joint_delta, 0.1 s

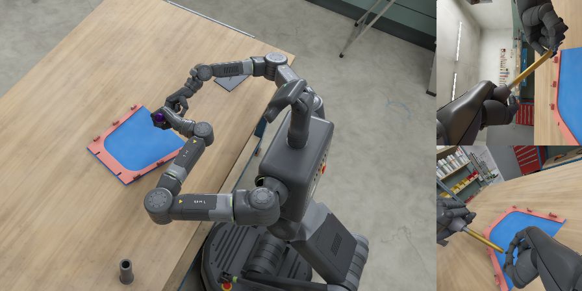R joints 75 49 -72 93 116 -45 31, 523 -79 105, -42 77 -49, 91 35 -23, 0, tips 19 41 104, 20 54 106, 7 45 62, -10 43 56, -22 42 51. L joints 82 24 -81 119 -4 -93 30, 564 49 194, 74 45 -49, -66 64 -40, 0, tips 35 -61 104, 20 -35 71, 6 -34 71, -9 -30 67, -21 -29 65. Torso joints 191. Base. Camera 2 1030 1631, 17 -57 -80, -89 -43 12

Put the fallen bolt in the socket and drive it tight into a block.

Rt501513490i501489493m500500500r500500500l501499501 L500494503495505497499500t499497499i501491486m499492484r499490482l500489483 B500500500
